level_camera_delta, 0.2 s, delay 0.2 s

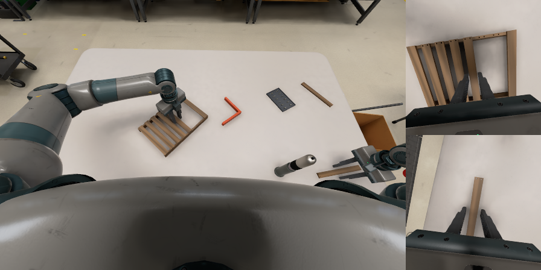R 634 691 132, 0 100 -1, -18 1 98, 44. L -137 662 400, 0 100 0, 68 0 73, 28. Base. Camera 707, 0 91 42, 100 0 0

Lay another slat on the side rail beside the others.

R500504500500500500475 L499450500500500500500 B500500500
